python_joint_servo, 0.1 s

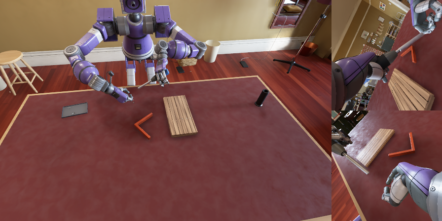R joints 107 42 -82 79 119 -68 22, 513 -77 81, -69 47 -55, 72 49 -49, 1, tips 17 35 107, 19 59 108, 6 43 74, -10 40 66. L joints 92 49 -63 135 18 -86 37, 539 139 164, 48 30 -82, -83 46 -31, 0, tips 19 -68 115, 22 -74 125, 5 -43 121, -13 -61 121. Torso joints 326. Base. Camera 1339 11 789, -67 12 -73, 15 99 2
right.servo_j([1.861, 0.729, -1.427, 1.382, 2.073, -1.191, 0.390])
right.gripper.move(0.001)
right.move_thumb(0.017, 0.035, 0.107)
right.move_index(0.019, 0.059, 0.108)
right.move_middle(0.006, 0.043, 0.074)
right.move_ring(-0.010, 0.040, 0.066)
left.servo_j([1.607, 0.848, -1.093, 2.348, 0.315, -1.509, 0.650])
left.gripper.move(0.000)
left.move_thumb(0.019, -0.068, 0.115)
left.move_index(0.022, -0.074, 0.125)
left.move_middle(0.005, -0.043, 0.121)
left.move_ring(-0.013, -0.061, 0.121)
torso.move(0.326)
base.move(0.000, 0.000, 0.000)

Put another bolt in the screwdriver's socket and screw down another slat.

right.move_thumb(0.018, 0.035, 0.107)
right.move_middle(0.006, 0.043, 0.073)
left.servo_j([1.617, 0.936, -1.044, 2.313, 0.427, -1.350, 0.571])
left.move_thumb(0.022, -0.093, 0.095)
left.move_index(0.021, -0.064, 0.123)
left.move_middle(0.005, -0.036, 0.117)
